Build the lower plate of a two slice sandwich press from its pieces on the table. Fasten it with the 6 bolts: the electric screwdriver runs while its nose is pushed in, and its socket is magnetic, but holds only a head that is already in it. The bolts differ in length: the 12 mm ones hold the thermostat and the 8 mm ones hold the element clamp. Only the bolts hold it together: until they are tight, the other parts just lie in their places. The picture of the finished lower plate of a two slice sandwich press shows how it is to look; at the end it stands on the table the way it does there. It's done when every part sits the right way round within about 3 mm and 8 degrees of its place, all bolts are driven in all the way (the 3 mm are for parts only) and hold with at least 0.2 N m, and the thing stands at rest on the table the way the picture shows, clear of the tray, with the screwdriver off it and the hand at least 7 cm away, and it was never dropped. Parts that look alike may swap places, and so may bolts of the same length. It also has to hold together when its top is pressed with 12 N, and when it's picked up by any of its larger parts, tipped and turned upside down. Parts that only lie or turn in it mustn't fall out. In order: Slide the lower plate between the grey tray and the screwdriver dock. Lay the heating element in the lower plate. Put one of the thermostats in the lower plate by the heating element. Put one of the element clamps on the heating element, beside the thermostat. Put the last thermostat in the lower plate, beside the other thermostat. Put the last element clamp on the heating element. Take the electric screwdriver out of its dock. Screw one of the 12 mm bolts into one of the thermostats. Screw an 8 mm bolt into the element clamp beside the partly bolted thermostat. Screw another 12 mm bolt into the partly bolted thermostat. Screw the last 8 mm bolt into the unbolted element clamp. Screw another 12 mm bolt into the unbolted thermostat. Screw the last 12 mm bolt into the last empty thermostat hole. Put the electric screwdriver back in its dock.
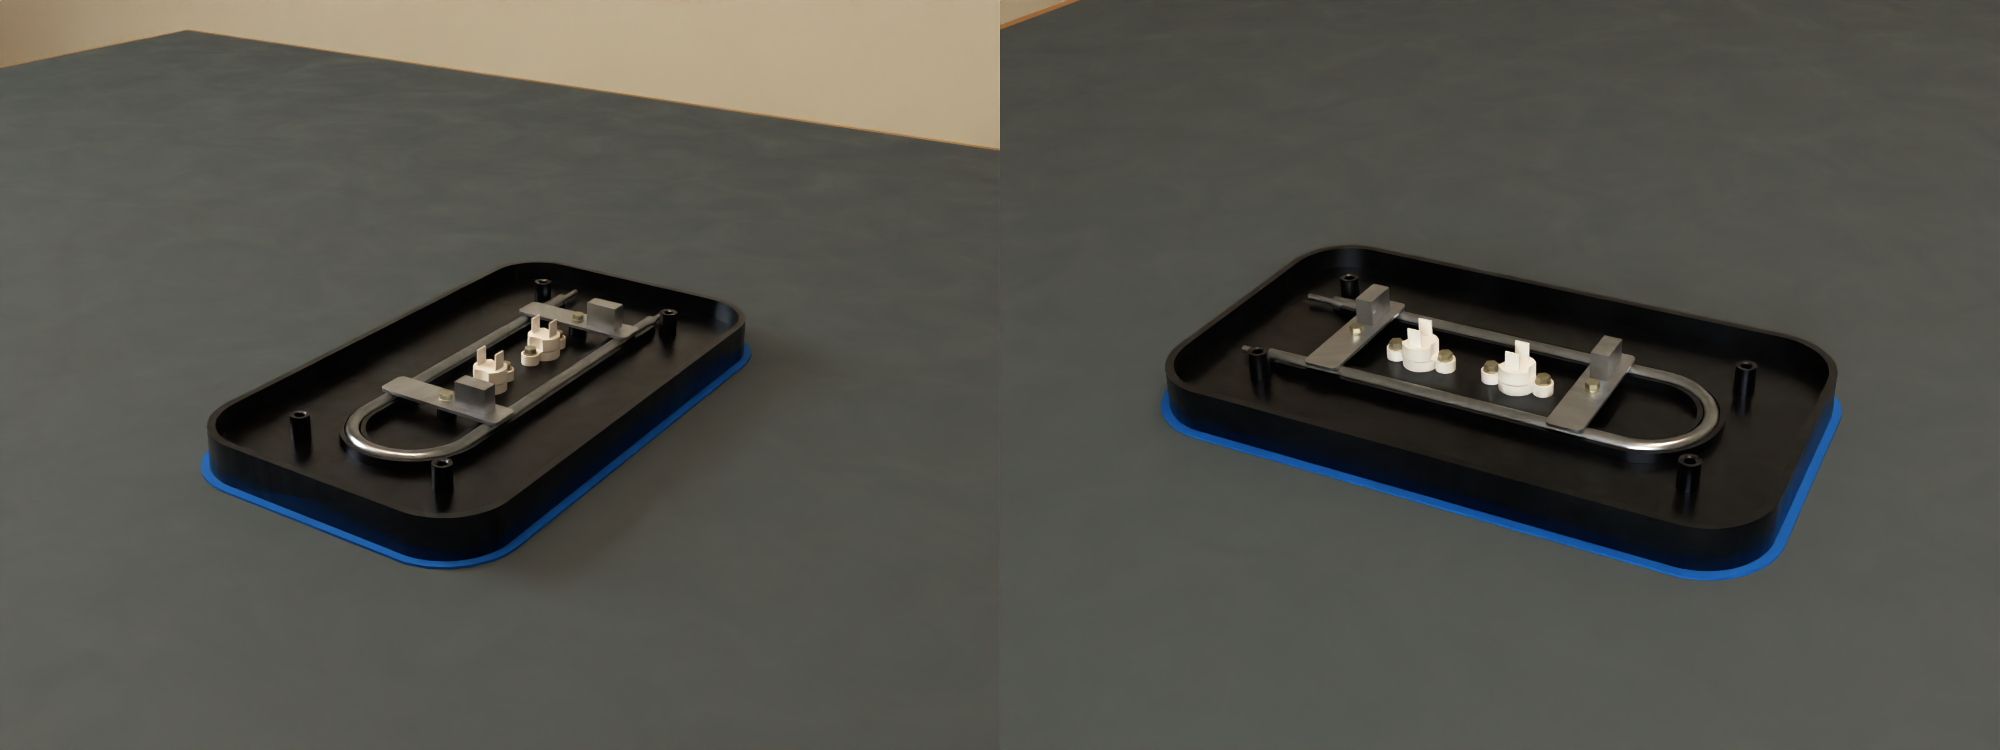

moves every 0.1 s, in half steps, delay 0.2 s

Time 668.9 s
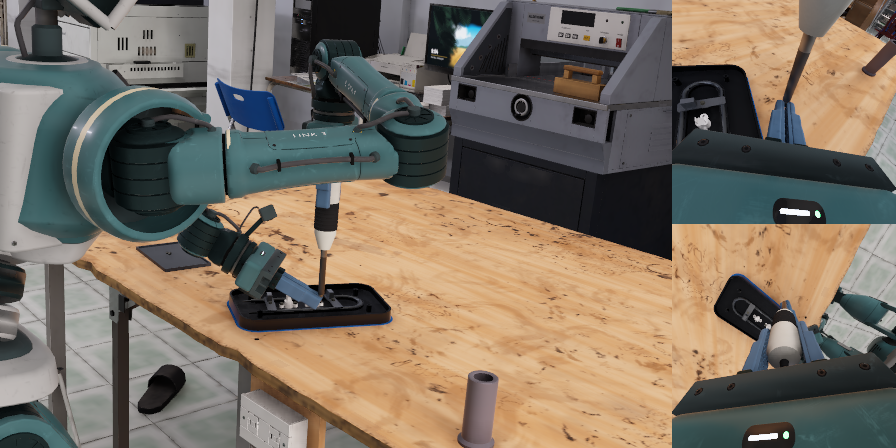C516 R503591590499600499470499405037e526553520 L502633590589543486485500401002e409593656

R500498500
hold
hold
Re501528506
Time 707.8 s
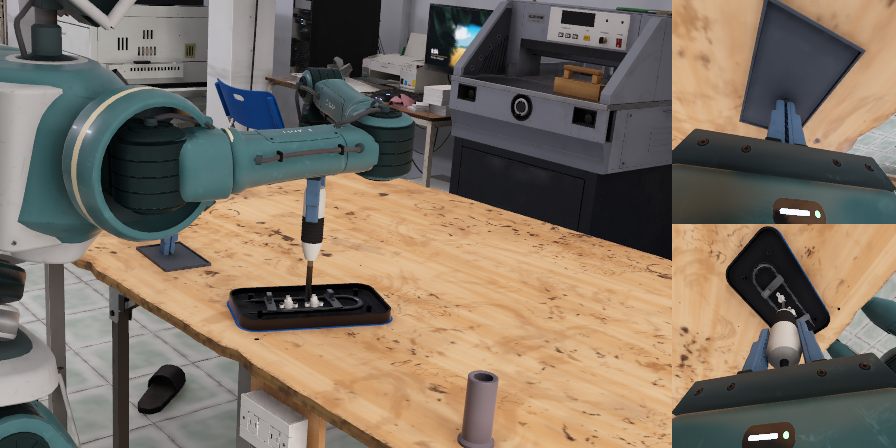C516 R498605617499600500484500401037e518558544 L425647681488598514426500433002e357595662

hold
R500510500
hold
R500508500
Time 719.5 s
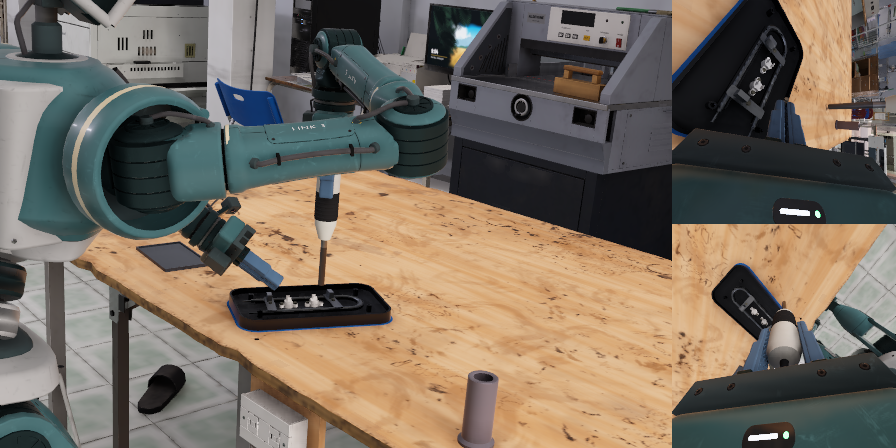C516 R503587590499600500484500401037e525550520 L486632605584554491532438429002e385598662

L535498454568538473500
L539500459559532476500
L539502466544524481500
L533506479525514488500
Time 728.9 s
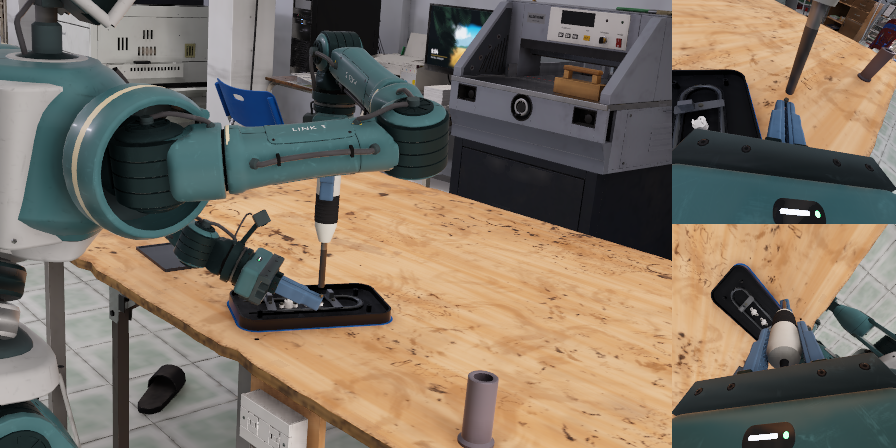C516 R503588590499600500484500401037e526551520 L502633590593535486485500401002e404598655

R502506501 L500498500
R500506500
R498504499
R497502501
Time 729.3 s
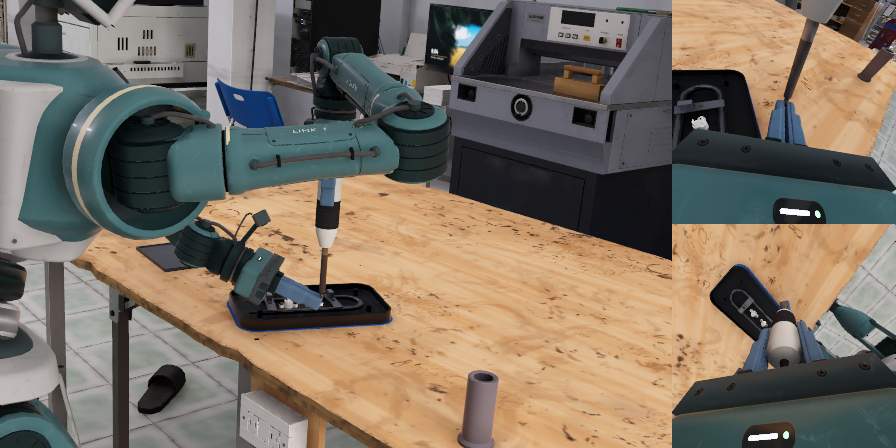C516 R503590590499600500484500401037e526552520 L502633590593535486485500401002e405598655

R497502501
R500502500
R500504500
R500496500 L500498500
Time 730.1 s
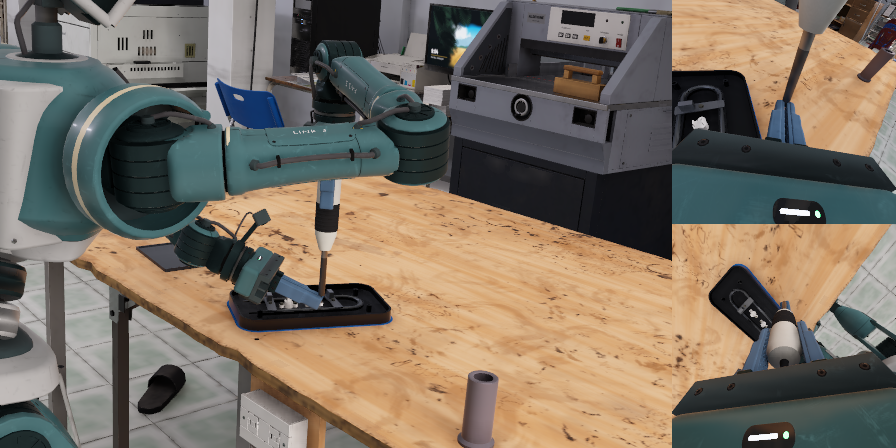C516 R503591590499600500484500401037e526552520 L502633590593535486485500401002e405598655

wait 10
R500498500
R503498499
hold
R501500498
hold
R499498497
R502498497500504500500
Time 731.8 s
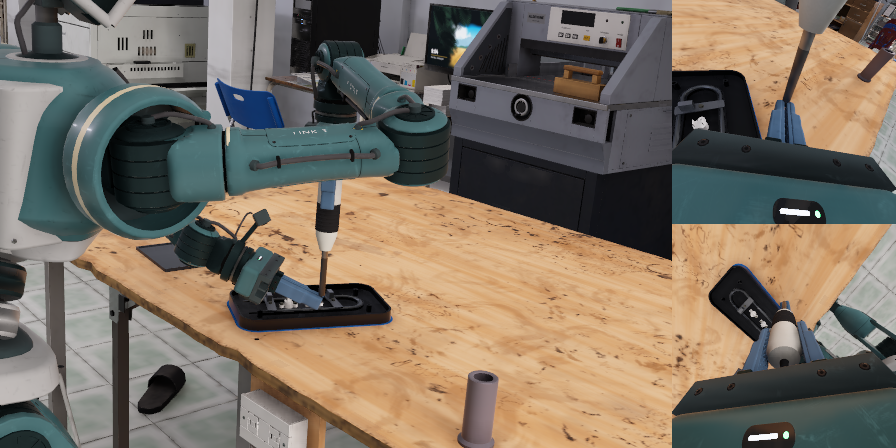C516 R503592590499600500484500401037e526552519 L502633590593535486485500401002e405598655

R504498498500518500500
R504498498498532499500
R502498501498540499500
R502498501499540497500
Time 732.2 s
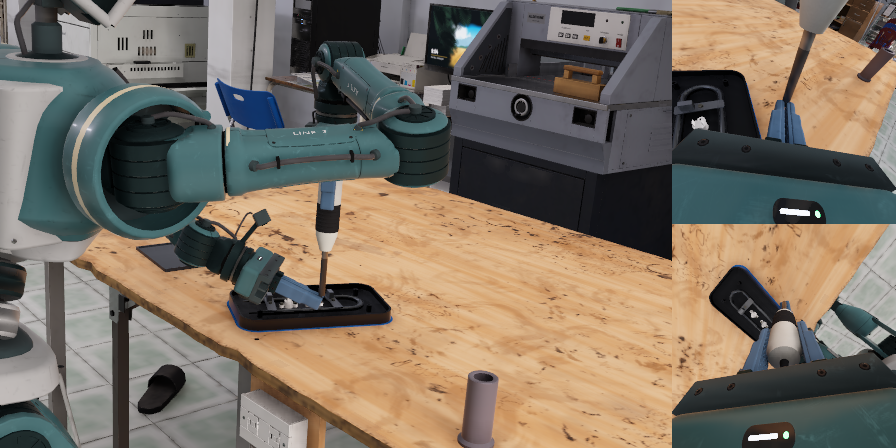C516 R504592589498600501479500402037e526553518 L502633590592535486485500401002e405598655

R499498502499540497500
R497498501499540497500 L498500499500500500490
R498498499500540500500
R499498497500536500500
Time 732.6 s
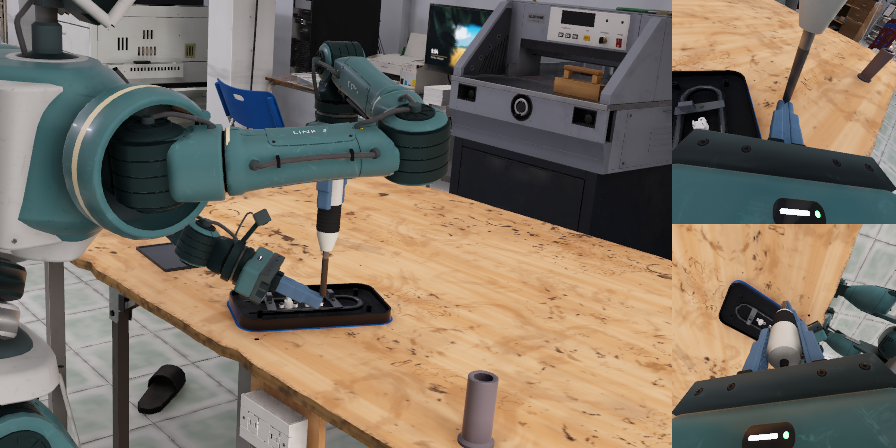C516 R504592589498600501452500412037e526552519 L503633590593535486485501401000e405598655

R501498498500522500500
hold
hold
L500498500500500500504
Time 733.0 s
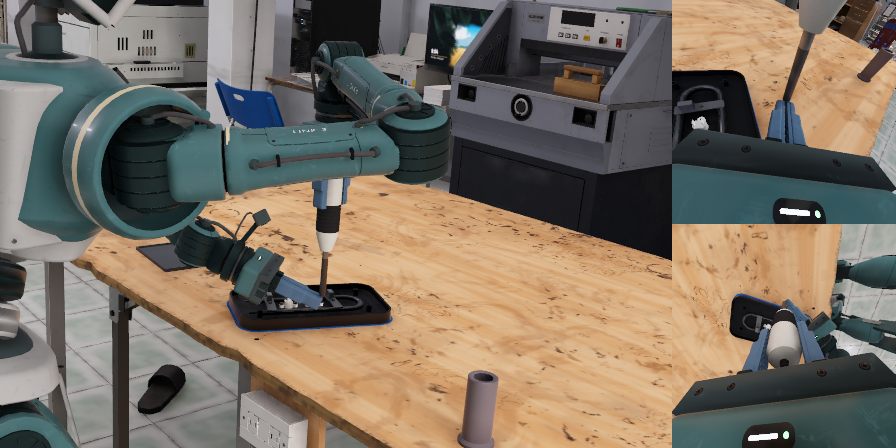C516 R503592589498600501433499426037e526552519 L502633590593535486485501401002e405598655

hold
hold
hold
hold
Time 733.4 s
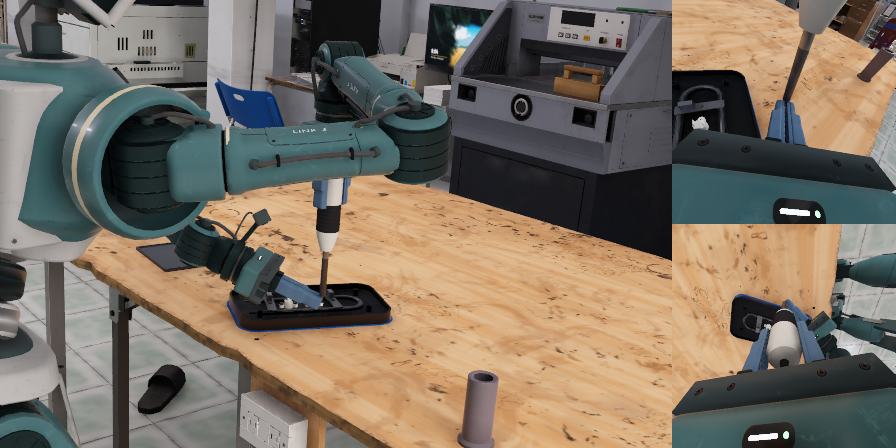C516 R504592589498600501432499426037e526552519 L502633590592535486485500401002e405598655

hold
Re502532508
hold
hold
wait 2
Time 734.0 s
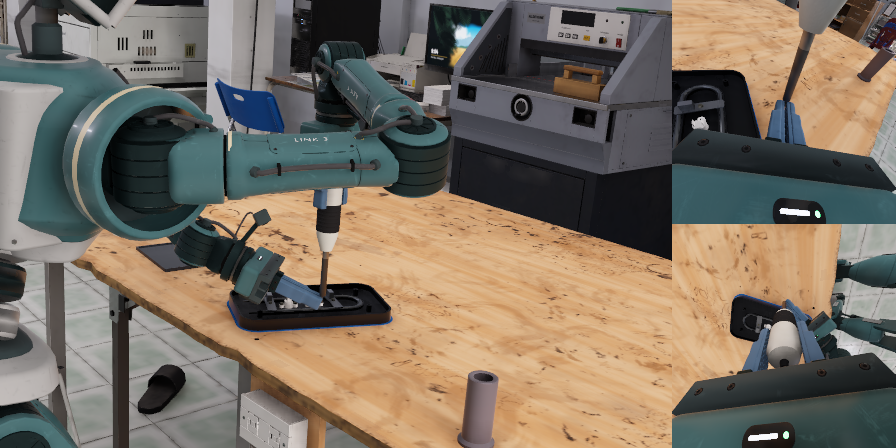C516 R504592589498600501432499426037e526556520 L503633590592535486485500401002e405598655

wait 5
R498500499501508498500
R498500499501524498500
R498498499500536500500
R499498497500540500500 L500500500500500500490
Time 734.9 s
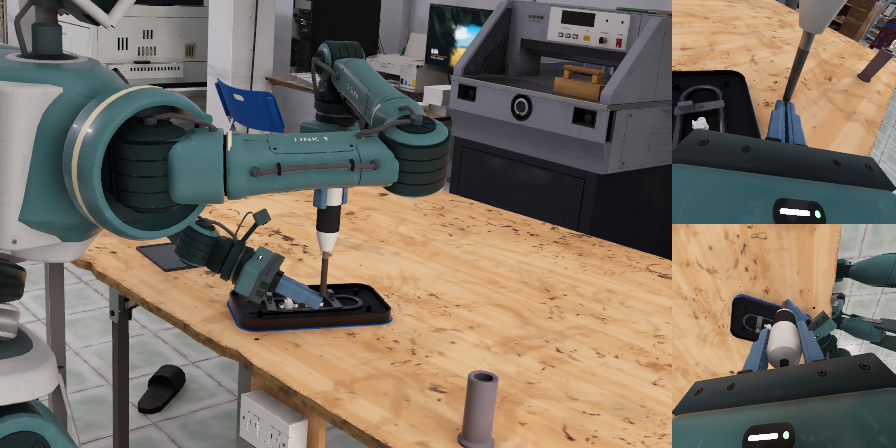C516 R503592589499600501431500428037e526556520 L502633590592535486485500401002e405598655

R499498497500540500500
R500498500499540502500
R502498501499540502500
R498498499500484500500
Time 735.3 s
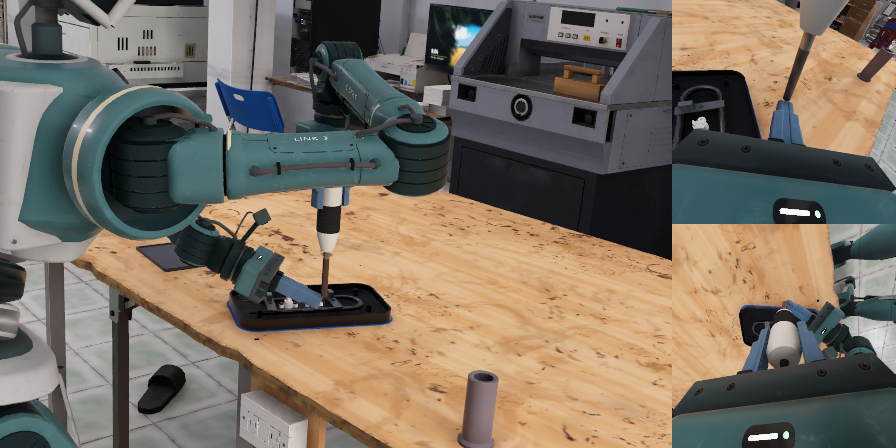C516 R504592588500600501414500449037e526555519 L502633590592536486484501401000e405598655

hold
hold
hold
hold
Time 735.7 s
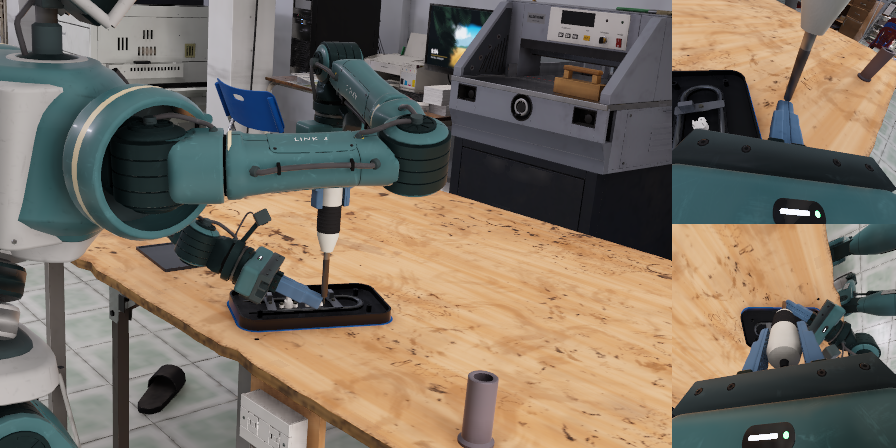C516 R504592588500600501414500450037e526556519 L502633590592536486484501401000e405598655

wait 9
L500500500500500500514
L500500500500500500509
hold
hold
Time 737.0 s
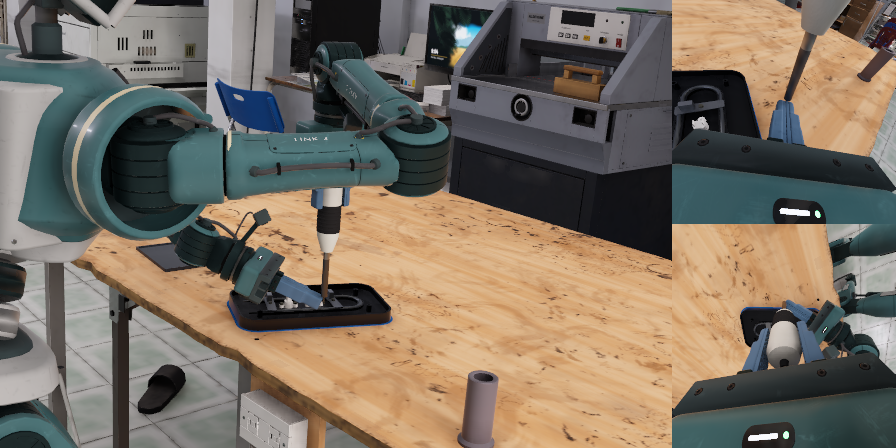C516 R504592588500600501414500450037e526556519 L502633590592536486485501401004e405598655

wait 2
R500496500
R500488500
R502478501e498478499
R499476502
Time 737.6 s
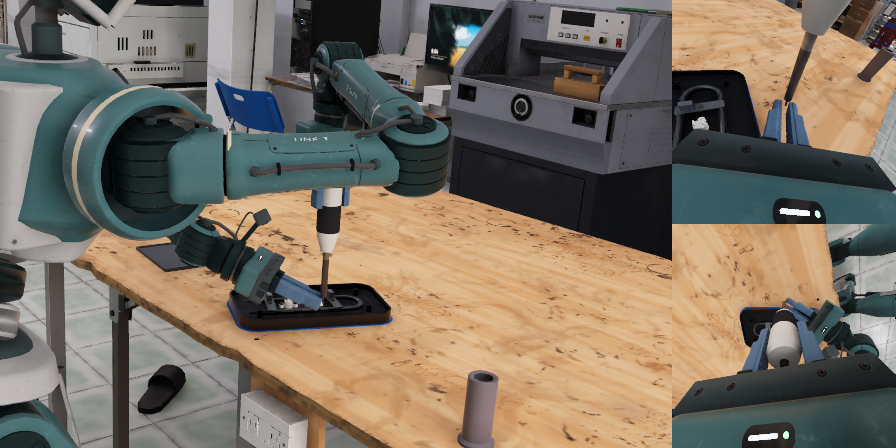C516 R503592588499600501414500450037e526556519 L502633590592536486484500401008e405598655

R499480502e497474498
R499488502
hold
L500498500
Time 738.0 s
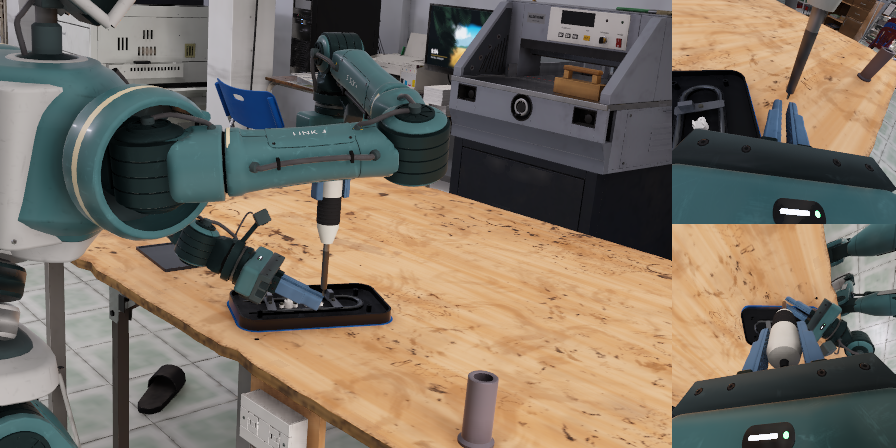C516 R503588589499600501414500449037e526552519 L502633590592536486484500401008e405598655

hold
hold
hold
hold
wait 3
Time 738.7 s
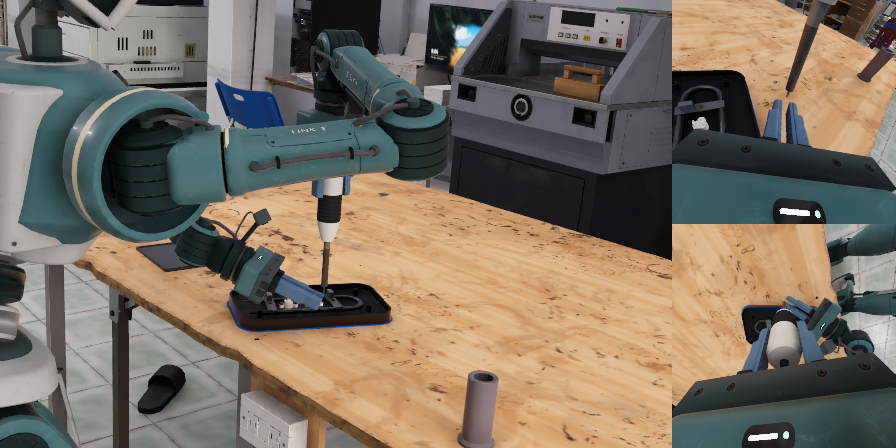C516 R503588589499600501414500449037e526551519 L502633590592536486484501401008e405598655

hold
hold
hold
hold
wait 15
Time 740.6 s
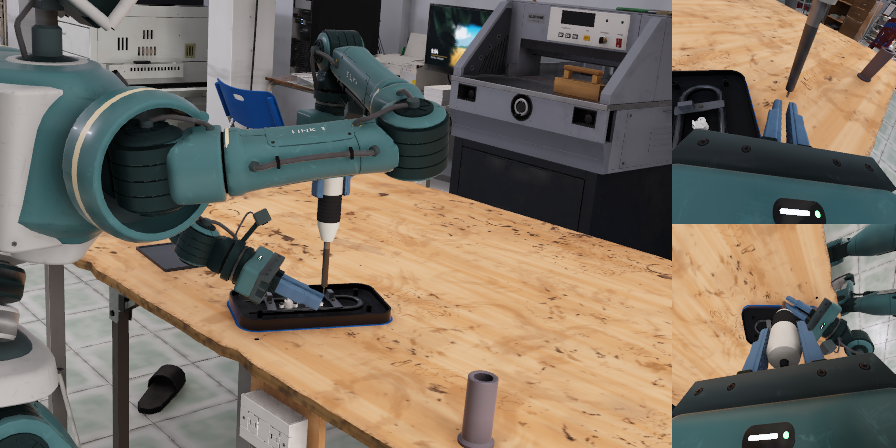C516 R503588589499600501414500450037e526551519 L502633590592536486484500401008e405598655

hold
hold
hold
hold
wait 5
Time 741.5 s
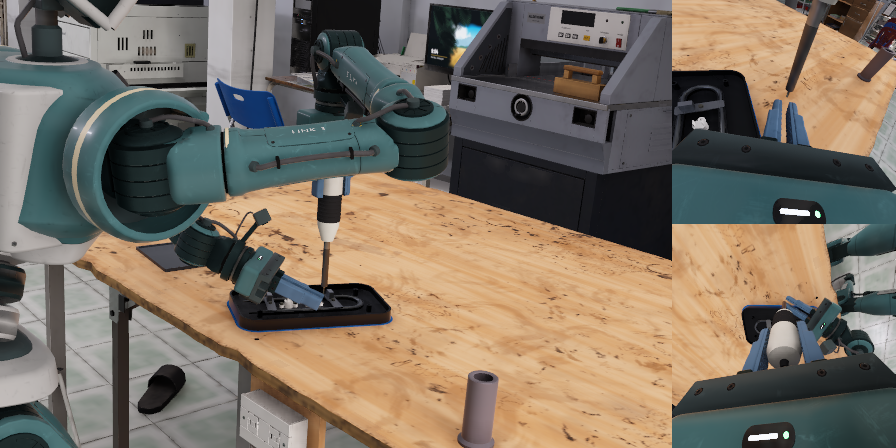C516 R503588589499600501414500450037e526551519 L502633590592536486484500401008e405598655

hold
hold
hold
hold
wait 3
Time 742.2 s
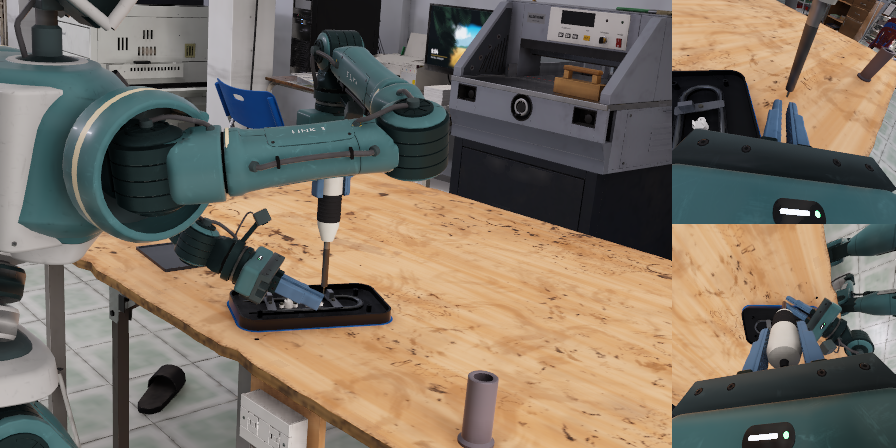C516 R503588589499600501414500450037e526551519 L502633590592536486484500401008e405598655

hold
hold
hold
hold
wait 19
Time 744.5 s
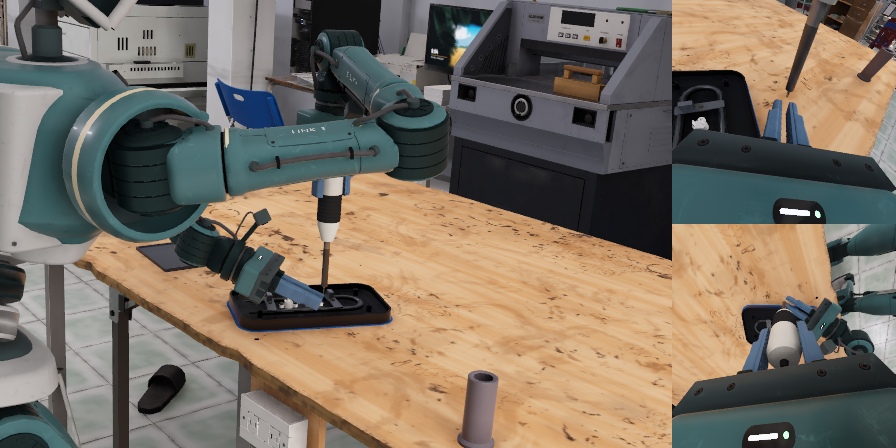C516 R503588589499600501414500450037e526551519 L502633590592536486484500401008e405598655

hold
hold
hold
hold
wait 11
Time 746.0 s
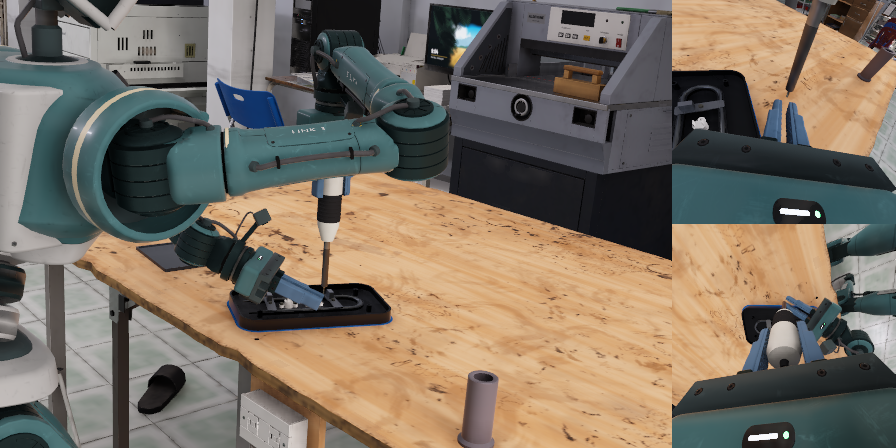C516 R503588589499600501414500450037e526551519 L502633590592536486484500401008e405598655

hold
hold
hold
hold
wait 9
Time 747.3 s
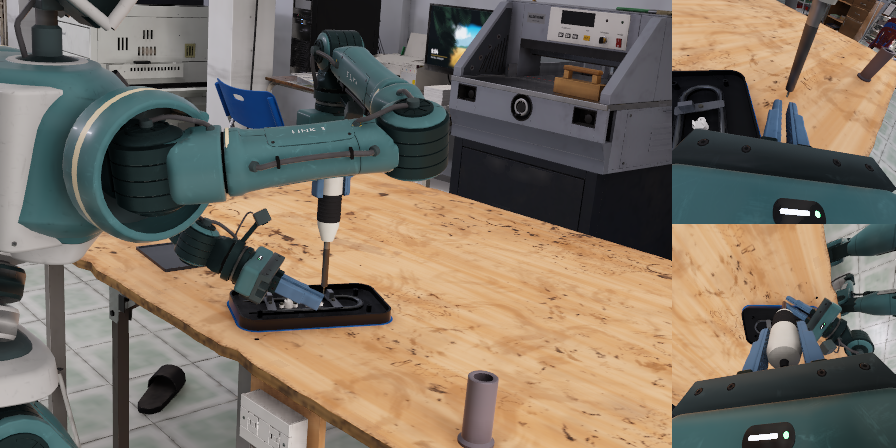C516 R503588589499600501414500450037e526551519 L502633590592536486484500401008e405598655

hold
hold
hold
hold
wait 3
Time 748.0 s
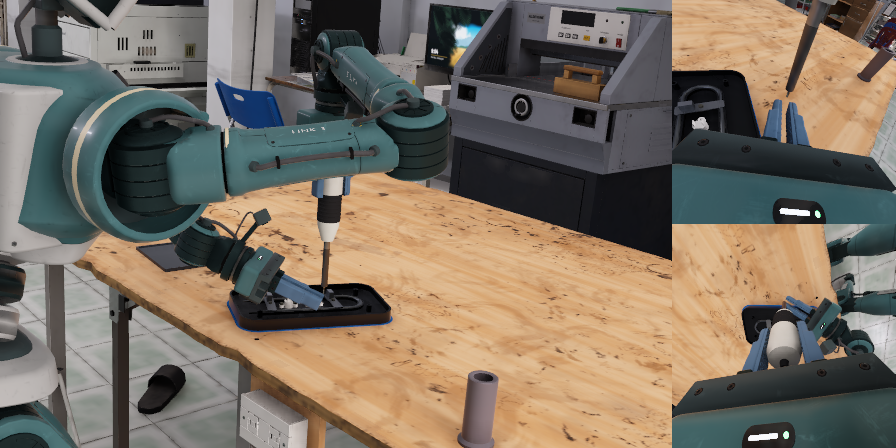C516 R503588589499600501414500450037e526551519 L502633590592536486484500401008e405598655

hold
hold
hold
hold
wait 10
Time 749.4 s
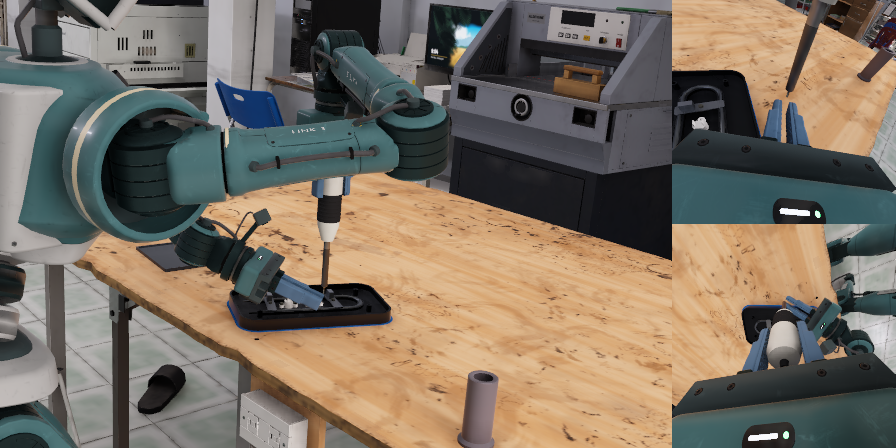C516 R503588589499600501414500450037e526551519 L502633590592536486484500401008e405598655

hold
hold
hold
hold
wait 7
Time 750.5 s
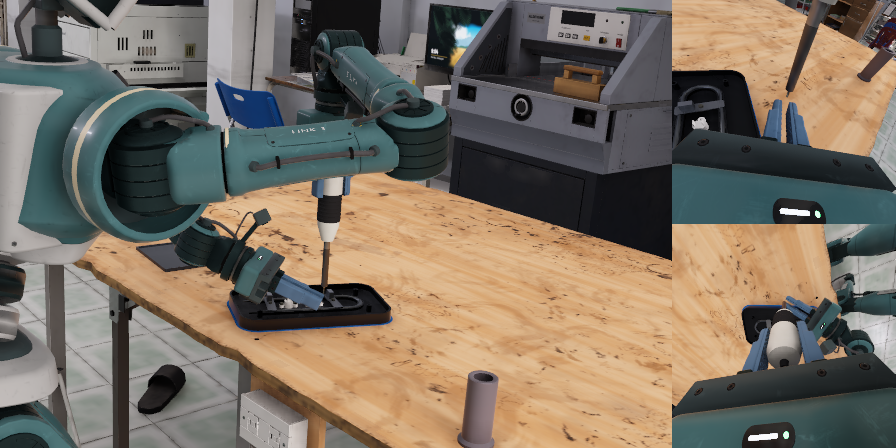C516 R503588589499600501414500450037e526551519 L502633590592536486484500401008e405598655

hold
hold
hold
hold
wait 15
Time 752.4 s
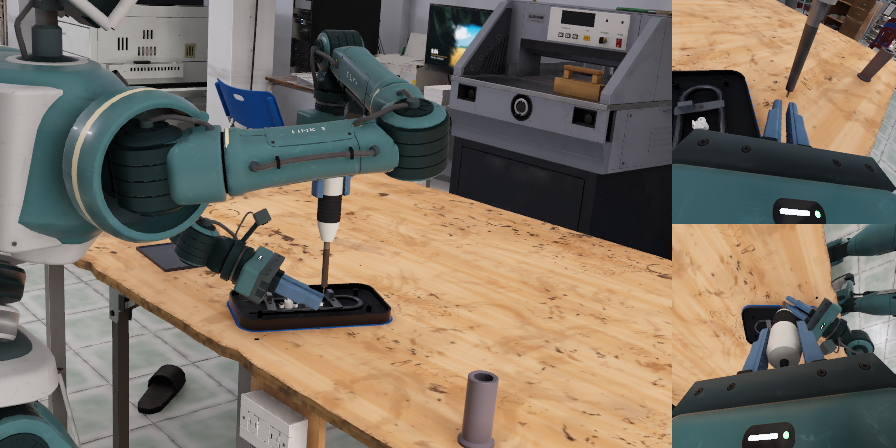C516 R503588589499600501414500450037e526551519 L502633590592536486484500401008e405598655

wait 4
L492496502
L474490507
L457486522499496502522
L447486549499490504500
R500498507 L441486571500486507500
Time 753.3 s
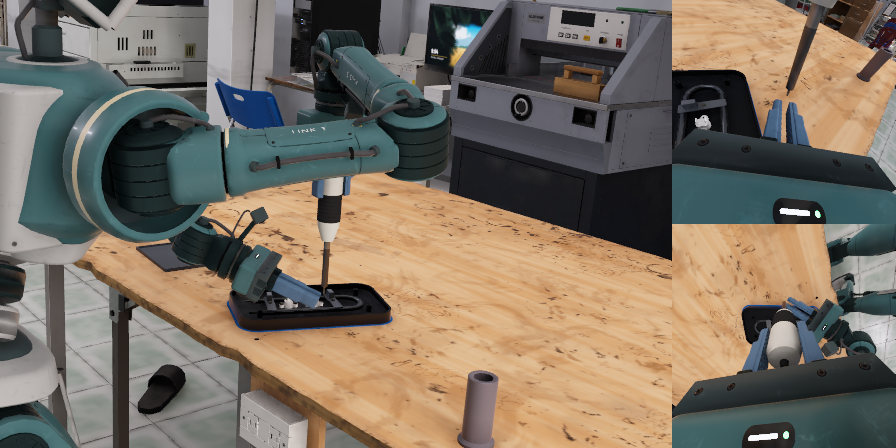C516 R504588589499600501414500450037e526551519 L500632590592536486484500401008e403598656

R500504526 L442486584500484507500
R498508551 L442486591499482509500
R498514575 L442488591499482509500
R497516592 L441490590499482509500
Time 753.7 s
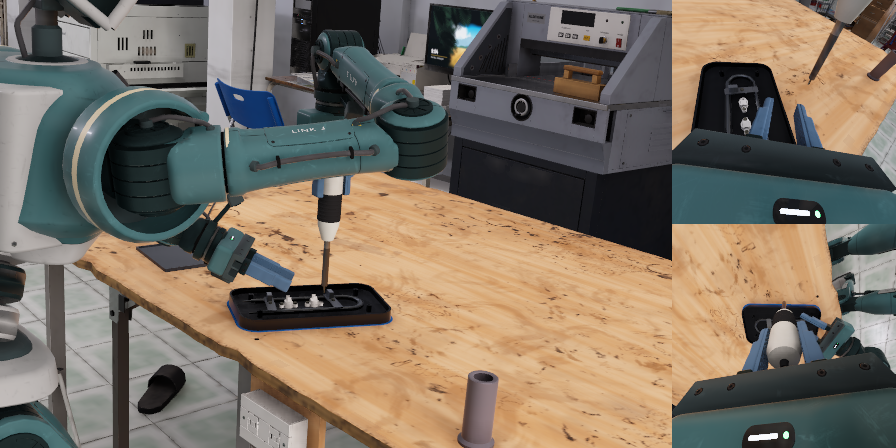C516 R503588591499600501414500449037e525551521 L488629604592539494493500400030e390592664

R497518596 L442492591499482509500
R497520584 L442492591499482509500
R499528559 L441490590499482509500
R501532534 L441488590501482510500
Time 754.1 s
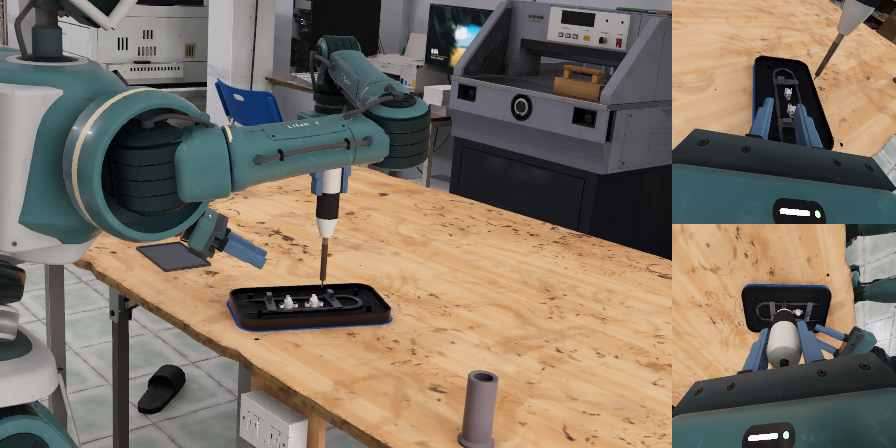C516 R503592608499600500414499450037e521552537 L476627623589545505507499400030e372584668

R502528516 L442484591501482510500e420448491
R502520504 L441486593499480509500
R500514500 L438488594499480509500
R501510498 L443492587499482509500
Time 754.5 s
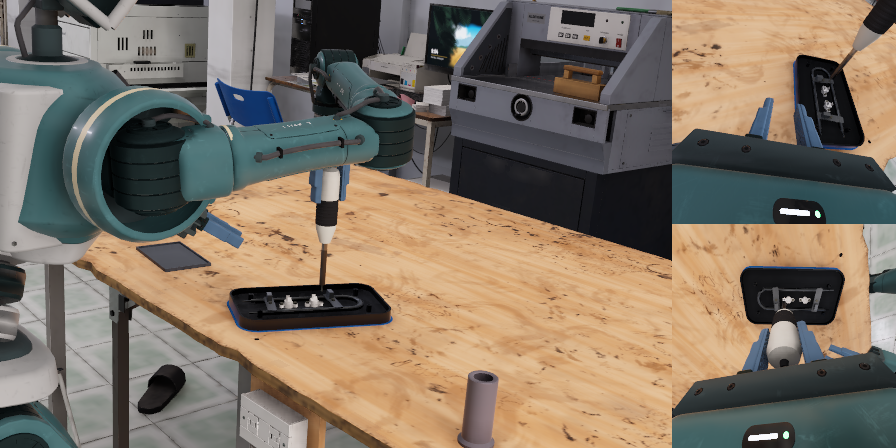C516 R503598617499600501414500449037e518554544 L464624642584551516520499402030e354574668

L454492570500486507500
L464496551499490504500
L475498534499494504500
L485498523501494503500
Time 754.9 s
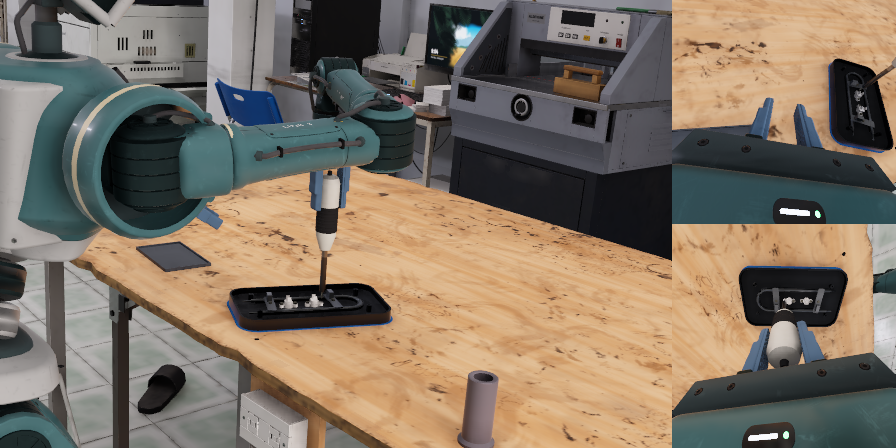C516 R503601617499600501414500450037e518555544 L452622660578556526532500405030e340567663

L492498516
L495500511
hold
hold
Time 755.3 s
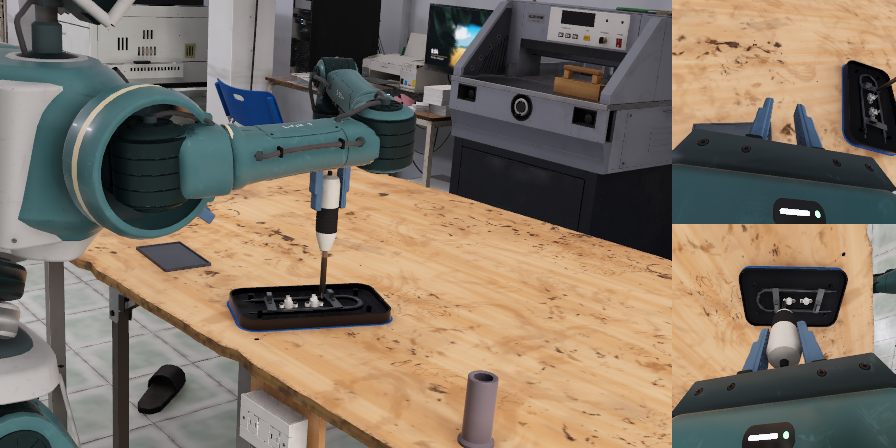C516 R503601617499600501414500450037e518555544 L448622665576558529536501407030e336565661

L500498500
hold
hold
hold
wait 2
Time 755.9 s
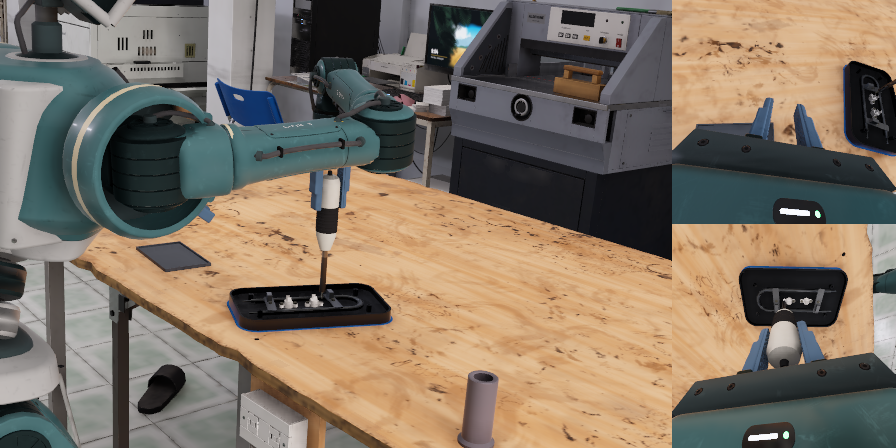C516 R503601617499600501414500450037e518555544 L448622666576558529536501407030e335565661

hold
hold
hold
hold
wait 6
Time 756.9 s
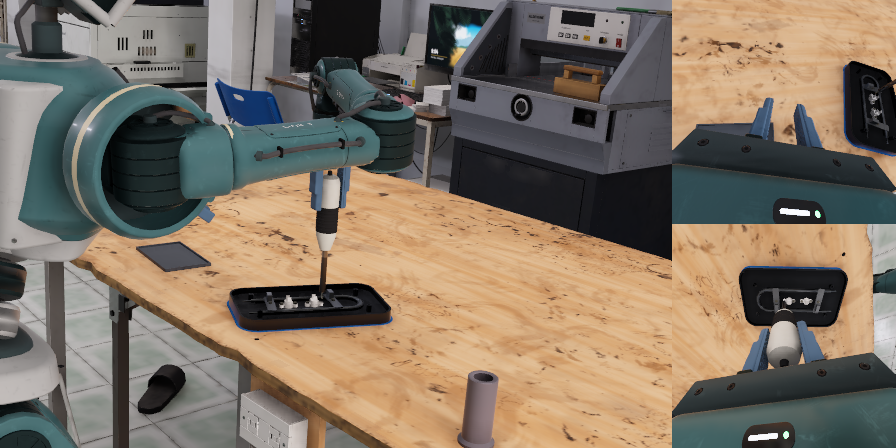C516 R503601617499600501414500450037e518555544 L448622666576558529536501407030e335565661

hold
hold
hold
hold
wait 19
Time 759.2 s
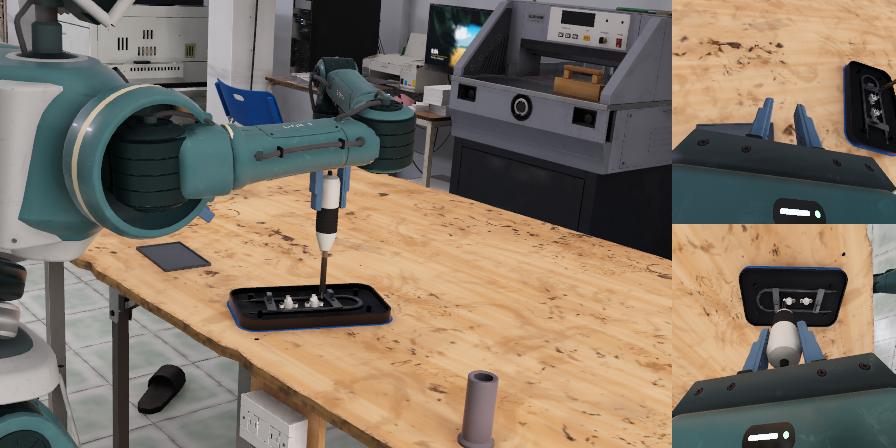C516 R503601617499600501414500450037e518555544 L448622666576558529536501407030e335565661

hold
hold
hold
hold
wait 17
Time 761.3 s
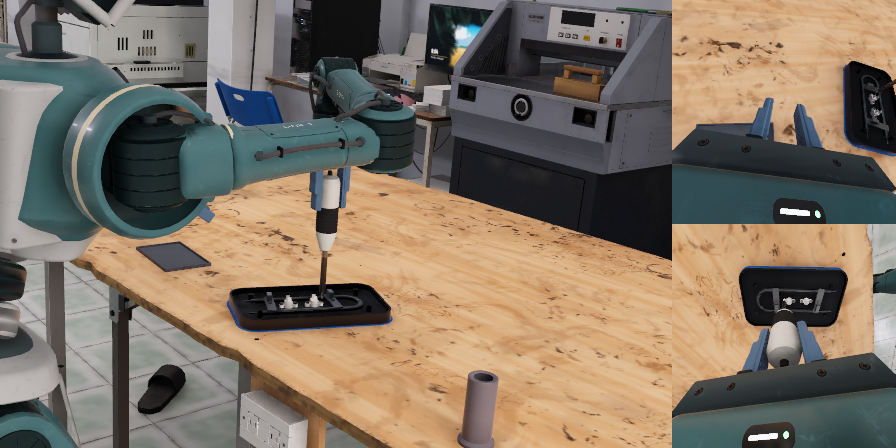C516 R503601617499600501414500450037e518555544 L448622666576558529536501407030e335565661

hold
hold
hold
hold
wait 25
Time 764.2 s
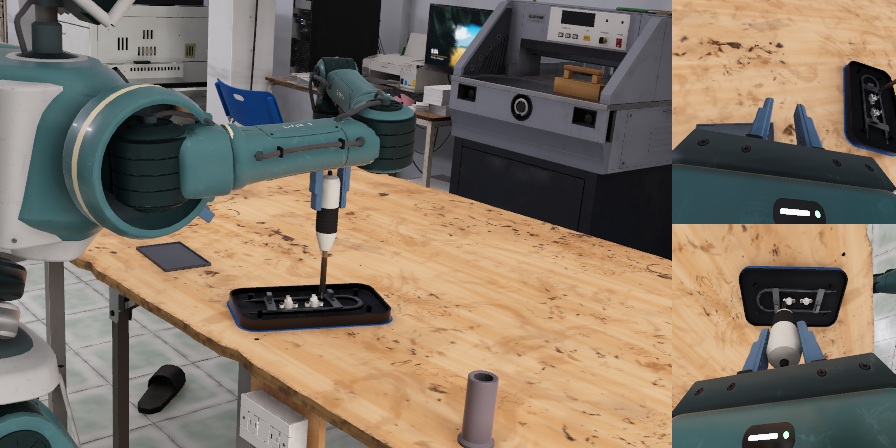C516 R503601617499600501414500450037e518555544 L448622666576558529536501407030e335565661

hold
hold
hold
hold
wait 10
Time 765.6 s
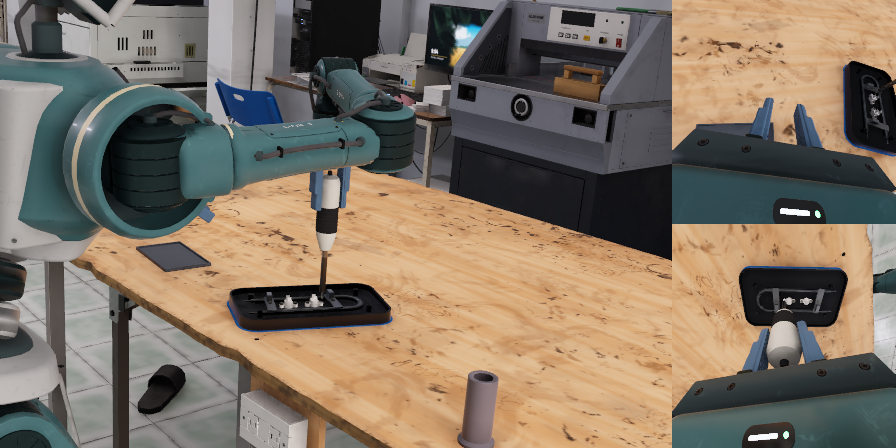C516 R503601617499600501414500450037e518555544 L448622666576558529536501407030e335565661

hold
hold
hold
hold
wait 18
